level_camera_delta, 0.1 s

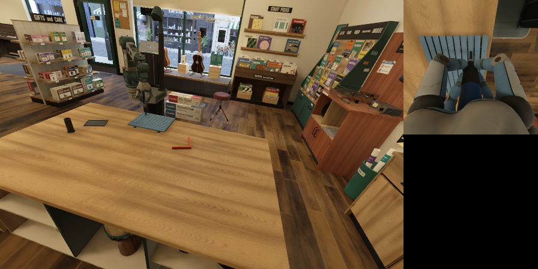R -427 528 1362, -1 100 0, 85 1 53, 25, tips 0 -23 156, 23 0 155, 0 22 156, -21 0 156. Base. Camera 695, 5 51 86, 99 -10 0

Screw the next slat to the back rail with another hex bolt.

R525500494500500500485t499515493i474499485m493476487r529499482
